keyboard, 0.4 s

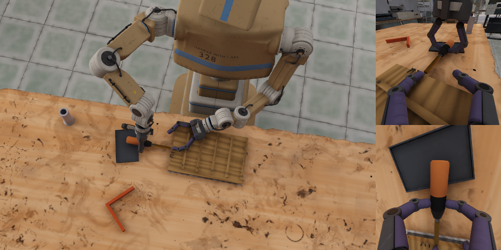R -148 1722 593, -4 99 -13, 19 14 97, 23, tips 0 -21 130, 0 19 130. L -24 1708 606, -89 35 -28, -29 1 96, 59, tips 0 38 146, 0 -38 147. Base. Camera 1742, 2 93 37, 100 -2 0

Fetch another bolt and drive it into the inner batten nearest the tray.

R> d3 x15 L> x1
